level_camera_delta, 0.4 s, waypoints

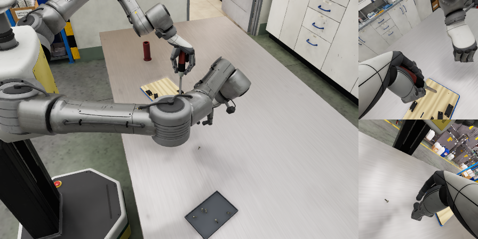R 87 715 763, 1 100 7, -97 -1 23, 0, tips 18 39 122, 19 63 124, 7 47 78, -11 44 71. L 10 590 954, -10 98 -16, -99 -10 -2, 20, tips 15 -30 134, 26 -66 135, 7 -66 135, -11 -47 60. Base. Camera 794, 0 67 74, 100 0 0

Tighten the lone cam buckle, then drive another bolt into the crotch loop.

R499501504492498501501t500500500i500500500m499500502r500500500 L449499567520500494486t494470489i496515494m499512495r500500500 B500499500
